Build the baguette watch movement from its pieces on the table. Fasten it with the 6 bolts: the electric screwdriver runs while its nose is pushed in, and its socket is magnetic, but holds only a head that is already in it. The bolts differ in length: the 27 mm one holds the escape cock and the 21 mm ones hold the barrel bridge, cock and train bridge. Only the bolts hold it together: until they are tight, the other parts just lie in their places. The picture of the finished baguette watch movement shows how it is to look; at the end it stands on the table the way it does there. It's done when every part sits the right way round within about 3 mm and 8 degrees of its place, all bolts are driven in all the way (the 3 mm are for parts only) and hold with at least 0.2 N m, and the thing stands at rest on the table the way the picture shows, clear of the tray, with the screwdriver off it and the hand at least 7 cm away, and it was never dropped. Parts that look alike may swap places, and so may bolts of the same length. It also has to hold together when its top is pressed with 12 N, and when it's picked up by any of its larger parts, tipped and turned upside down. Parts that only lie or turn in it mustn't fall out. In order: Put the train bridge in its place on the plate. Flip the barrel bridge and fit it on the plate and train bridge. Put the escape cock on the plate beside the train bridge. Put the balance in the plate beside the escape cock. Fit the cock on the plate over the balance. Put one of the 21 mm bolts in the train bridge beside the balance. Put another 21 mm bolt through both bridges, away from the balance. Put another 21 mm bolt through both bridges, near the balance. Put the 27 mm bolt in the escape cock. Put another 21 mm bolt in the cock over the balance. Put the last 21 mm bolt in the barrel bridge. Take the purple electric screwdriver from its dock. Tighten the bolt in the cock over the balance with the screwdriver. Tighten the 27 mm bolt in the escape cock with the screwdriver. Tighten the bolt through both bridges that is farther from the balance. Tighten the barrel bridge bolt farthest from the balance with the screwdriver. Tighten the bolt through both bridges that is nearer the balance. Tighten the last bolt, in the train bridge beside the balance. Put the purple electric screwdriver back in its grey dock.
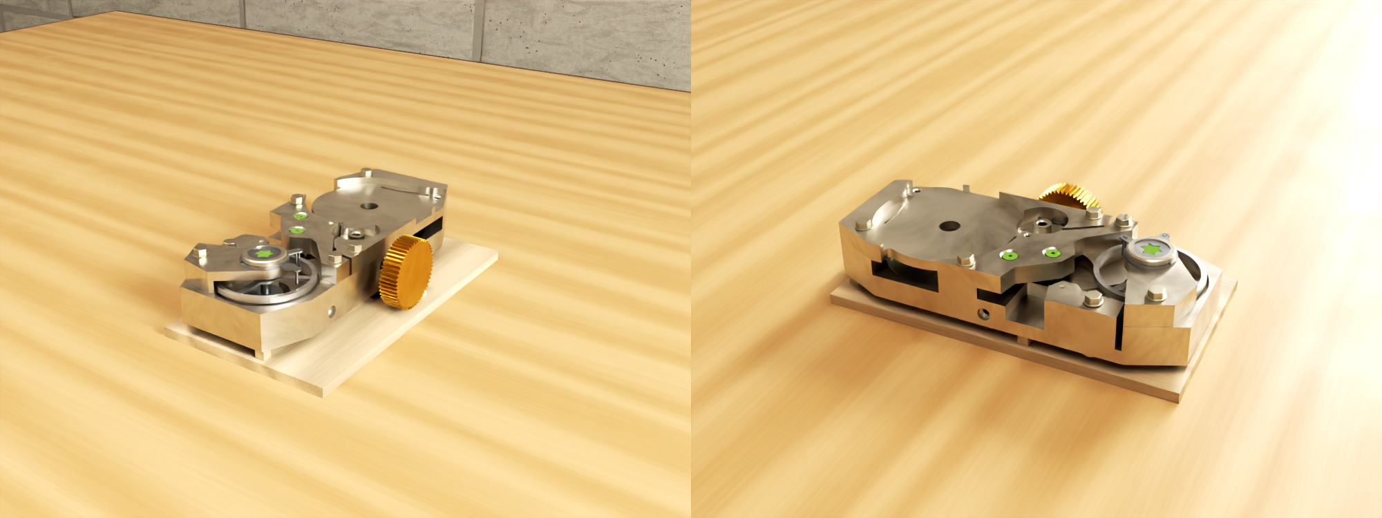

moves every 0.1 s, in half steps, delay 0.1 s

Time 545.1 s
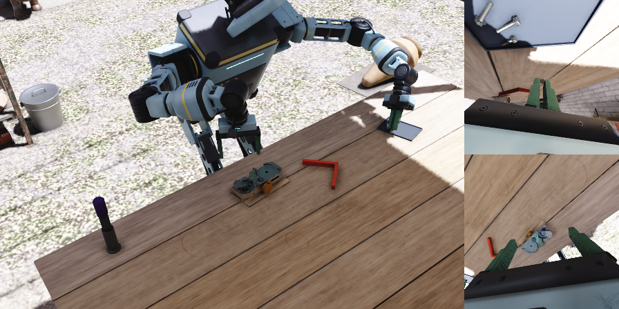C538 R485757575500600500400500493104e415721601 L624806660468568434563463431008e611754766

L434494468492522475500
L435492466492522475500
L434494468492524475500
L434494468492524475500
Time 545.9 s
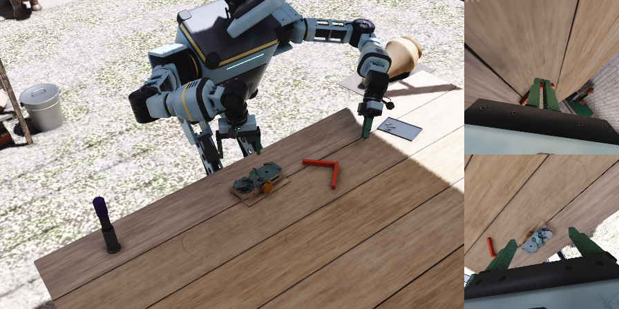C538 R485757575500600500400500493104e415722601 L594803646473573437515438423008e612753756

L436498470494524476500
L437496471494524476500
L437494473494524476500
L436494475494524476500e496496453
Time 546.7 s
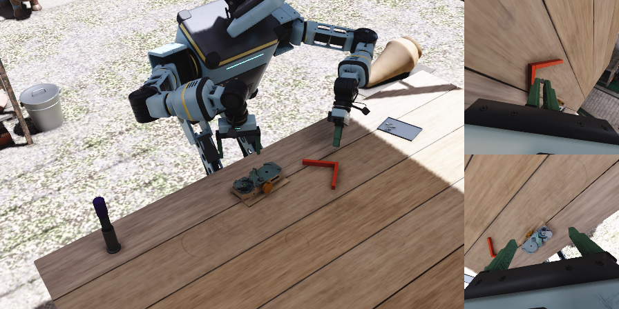C538 R485757575500600500400500493104e415722601 L566801632478576439462436433008e610754734

L436492468496526476500
L436494468496526476500
L434494470496526476500
L433494472496526476500
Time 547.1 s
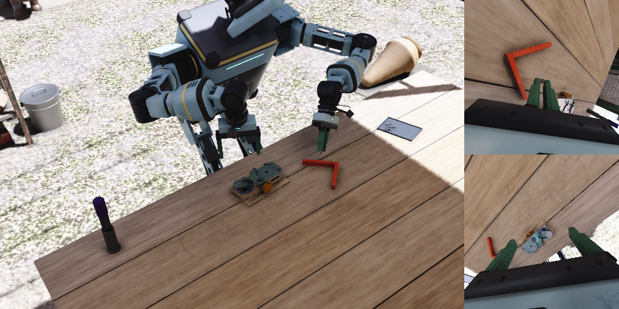C538 R485757575500600500400500493104e415722601 L552800625481578441439443445008e605753720

L437492471496526476500e470482436
L437492471496526476500
L436494470498526477500
L433494472498526477500e457480439
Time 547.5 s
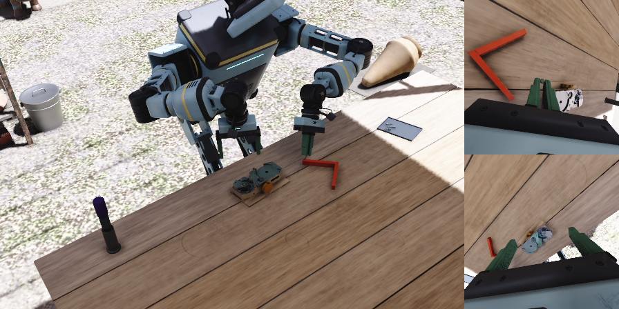C538 R485757575500600500400500493104e415722601 L537798619484580442419455461008e597749705

L433494472496526478500
L435496472496528478500
L436498470498528477500e447478444
L434496470498526477500
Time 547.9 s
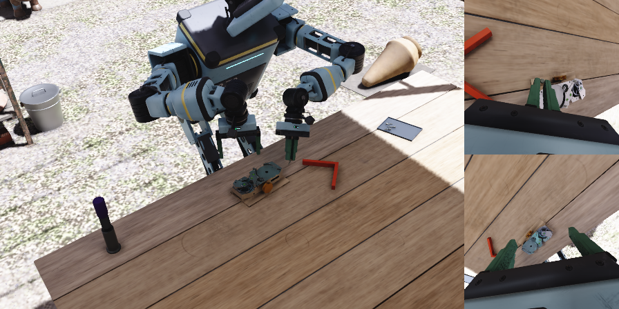C538 R485757575500600500400500493104e415721601 L523797612486582444407470480008e587745692

L434496470497526479500
L433496472499528479500
L435494472500528477500e435476456
L437494471497526479500
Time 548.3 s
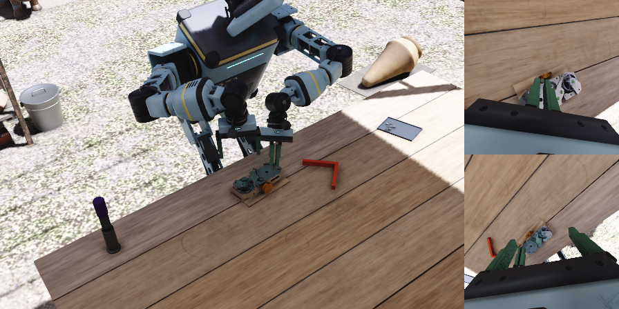C538 R485757575500600500400500493104e415721601 L508797605488583446401487501008e573741682

L446508477498522483500
L461524483499516487500
L480534490500510494500
L495530497
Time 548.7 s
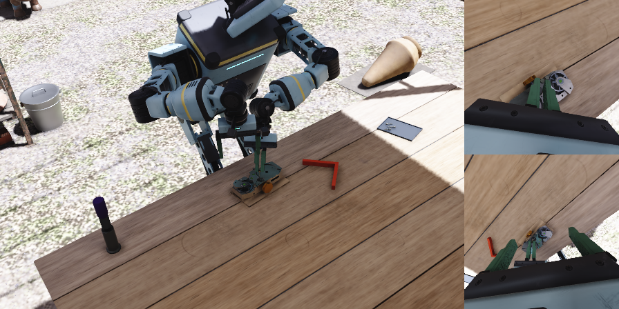C538 R485757575500600500400500493104e415722601 L498800601491584447401499516008e563742677

L502522501
L499514502
L500508500
L500506500e498494499
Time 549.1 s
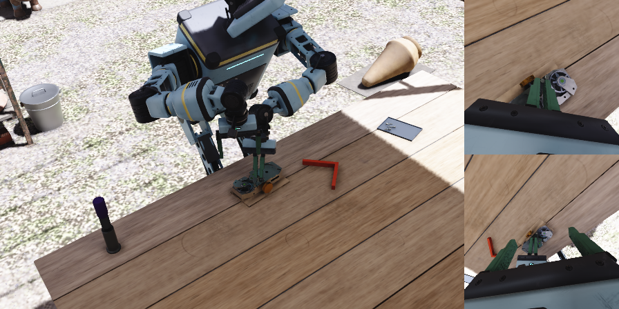C538 R485757575500600500400500493104e415722601 L498804600490584447401499517008e563744677

hold
hold
hold
hold
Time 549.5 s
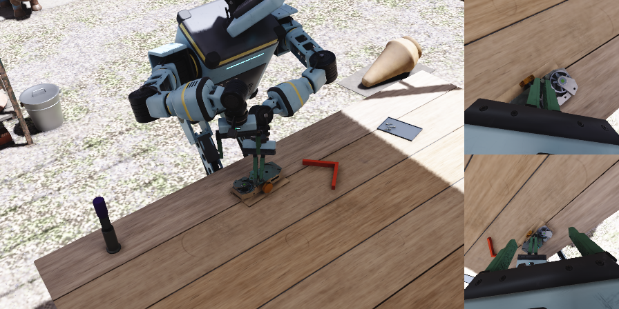C538 R485757575500600500400500493104e415721601 L498805600490584447401499517008e563743677

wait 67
L502502501499500498500
L502504501499500496500
L501504498500500494500
L501504498500500492500
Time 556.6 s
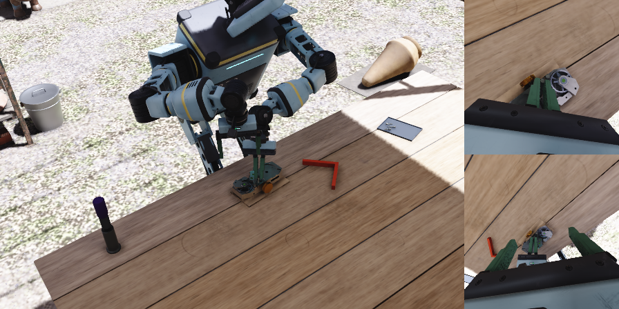C538 R485757575500600500400500493104e415721601 L498805601492584447401501517008e562743676

L501506498500500494500
hold
L500504500
L499504502
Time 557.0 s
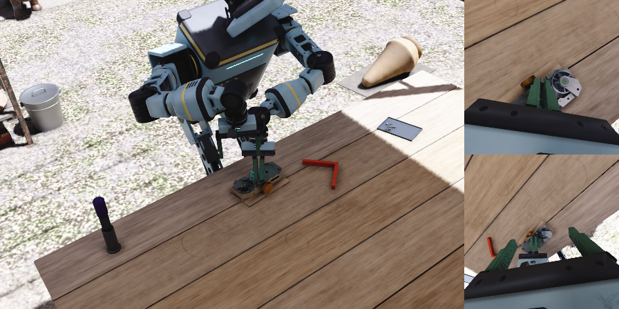C538 R485757575500600500400500493104e415721601 L498806600495584446402505517008e560743676

hold
hold
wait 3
L501502498
hold
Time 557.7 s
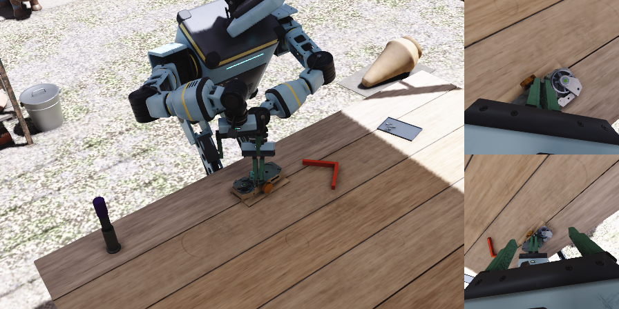C538 R485757575500600500400500493104e415721601 L498807600495584446401505517008e560743676

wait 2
L500502500
hold
L500504500
L500504500
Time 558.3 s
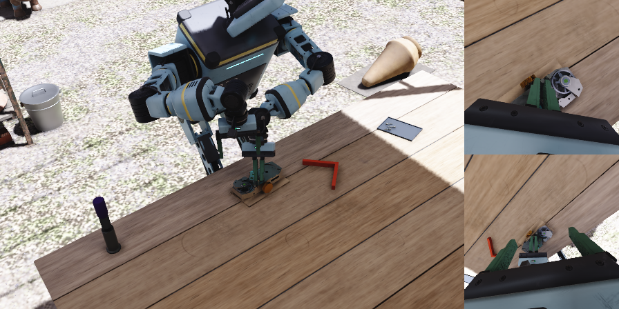C538 R485757575500600500400500493104e415721601 L498807600495584447401505517008e560744676

L500506500
L498506499
hold
hold
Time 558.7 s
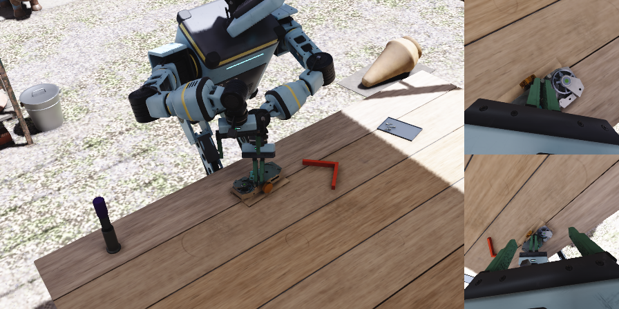C538 R485757575500600500400500493104e415721601 L498808600495584447401505517008e560744676

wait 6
L501500498500500500514
L501500498500500500506
hold
hold
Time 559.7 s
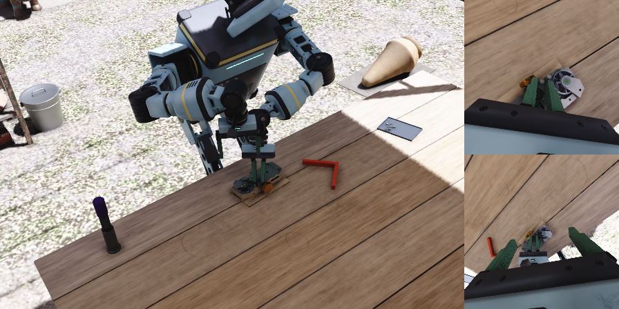C538 R485757575500600500400500493104e415721601 L498808600495584447401505517015e560744676

hold
hold
hold
hold
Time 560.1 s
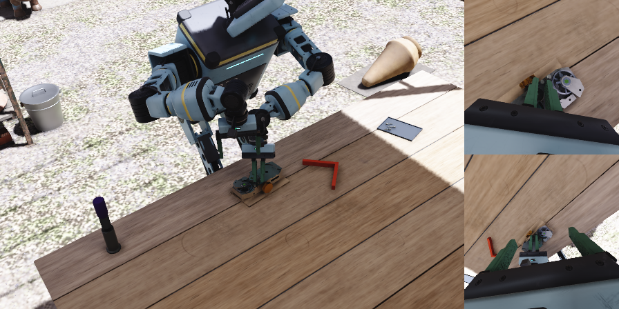C538 R485757575500600500400500493104e415721601 L498808600495584447401505517014e560744676

L499494502
L501484504
L502470509498500499505
L503458513
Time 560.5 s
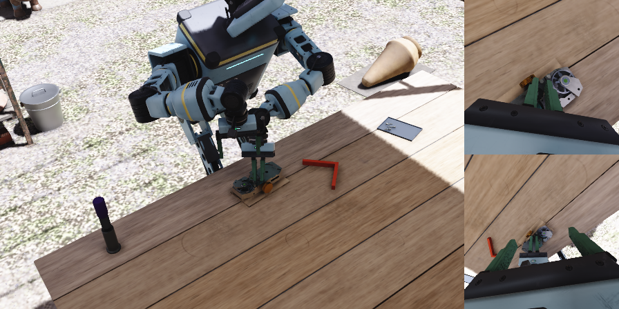C538 R485757575500600500400500493104e415721601 L498806601495584446402505517014e561742676

L503458513500500500508
L501468511
L500480506
hold
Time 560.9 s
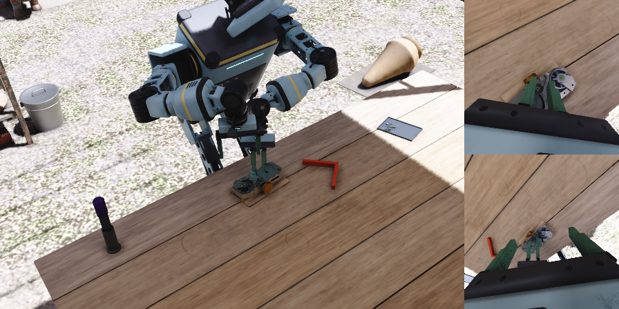C538 R485757575500600500400500493104e415721601 L498798603495584446402505517022e563739677

hold
hold
L500500500
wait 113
B500501500
B500505500
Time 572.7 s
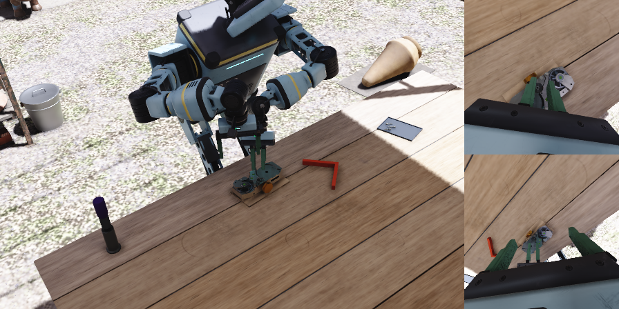C538 R485757575500600500400500493104e415721601 L498797603495584446402505517022e563738677

B500512500
B500519500
L504498501500500500500 B500525500
B500529500
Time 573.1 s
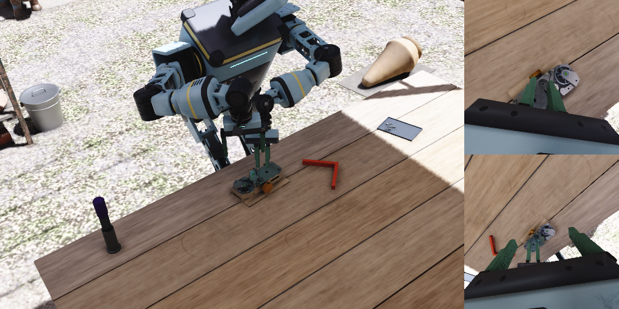C538 R491757580500600500400500493104e421721605 L505797608495584446402505517022e570738681

B501532500
B501533499
B500532499
B500530500
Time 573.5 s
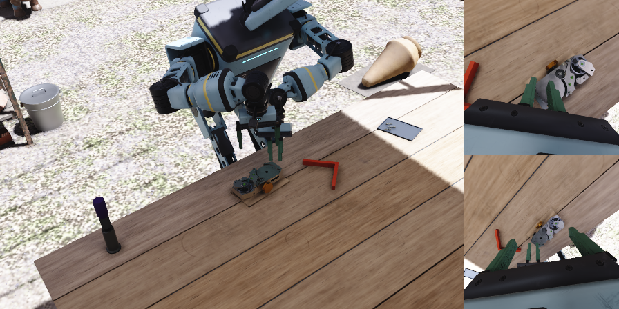C538 R503757588500600500400500493104e433721613 L517797616495584446402505517022e581738689

B500527500
B500522500
L500502500 B500515500
B500508500
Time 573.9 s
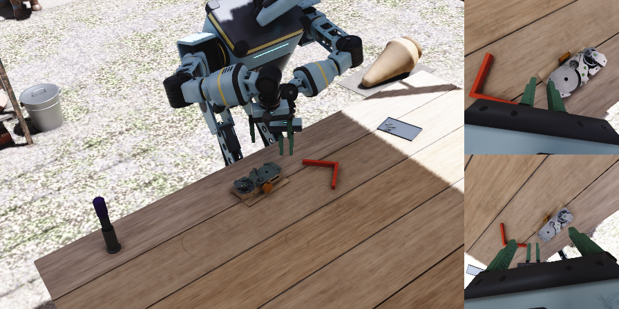C538 R512757594499600500400499493104e441721619 L525797622495584446402505517022e590738695

hold
hold
hold
hold
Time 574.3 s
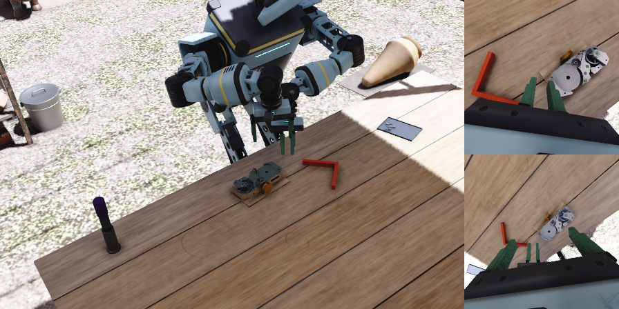C538 R511757593500600500400500493104e441721619 L525797622495584446402505517022e590738695

hold
hold
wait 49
L502500501
L514502508503496505500
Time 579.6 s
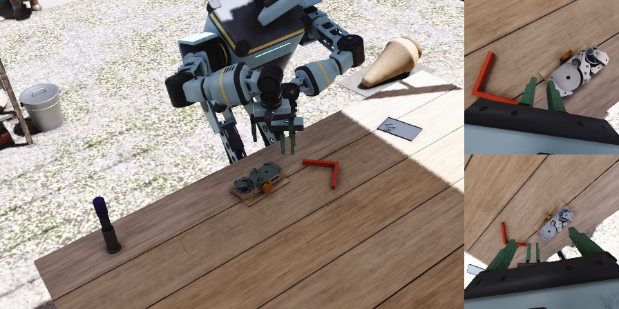C538 R512757594500600500400500493104e442721619 L525797622495584446402505517022e590738695

L528502518505492512500
L547504527509486519500
L560506533512482524500
L565508534514482526500e570514546
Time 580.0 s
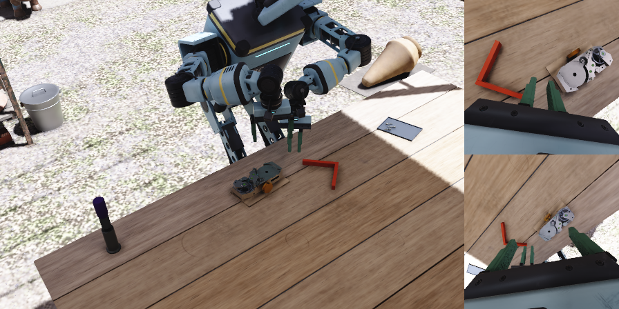C538 R512757594500600500400500493104e442721619 L535798627489586451401491507022e602742701

L567510537516482527500
L566508539518480526500
L566510539518480524504
L567508537518480524500
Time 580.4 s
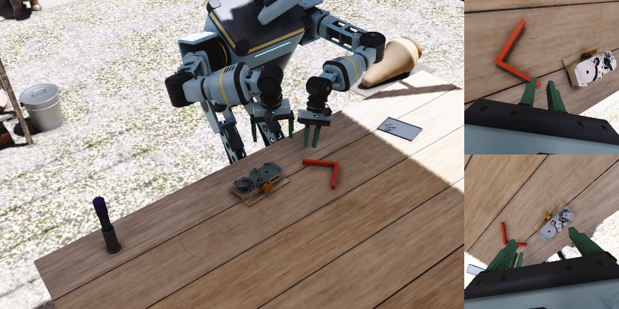C538 R512757594500600500400500493104e441721619 L549800636479589459405472490026e616745713

L566508539518480524497e548512552
L569508537519480522500
L569508537521480520500
L565506536521480520500
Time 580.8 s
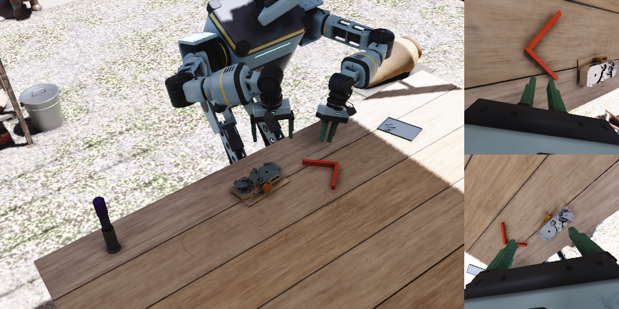C538 R512757594500600500400500493104e442721619 L564802644469590468414459470023e626748725

L564506538521480520500
L564506538524480519500e527502547
L567506537524480519505
L569506537524480517500
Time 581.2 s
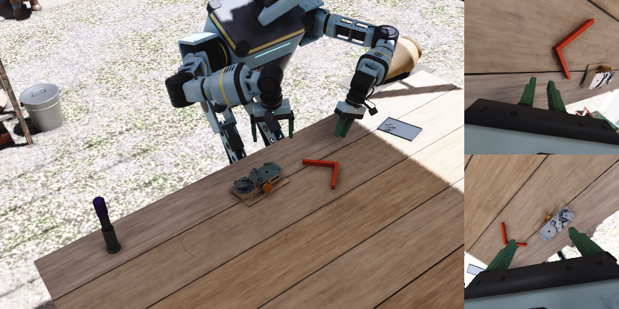C538 R512757594500600500400500493104e442722619 L579803653459589478427454450024e632750736

L569506537524480517500
L569504537525480515497
L568506539527480516500
L566508539527480514500e510498525
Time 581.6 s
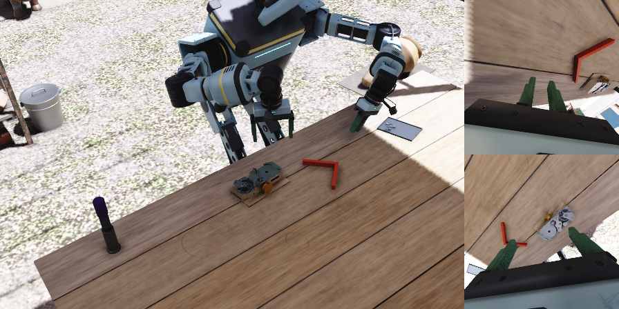C538 R512757594500600500400500493104e442722619 L594804661451586488442457431025e635752744

L566508539527480514500
L569506537528482512500
L569508537528482512500
L569506537528482512504
